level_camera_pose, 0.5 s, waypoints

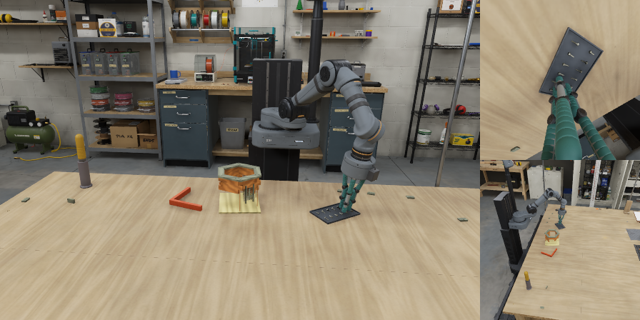R 371 570 1132, -11 98 14, -99 -9 -14, 13. Base. Camera 595, 0 33 94, 100 0 0
R593643533489598514401491486013 B500500500

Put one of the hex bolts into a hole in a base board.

R593645533490598514401492486013
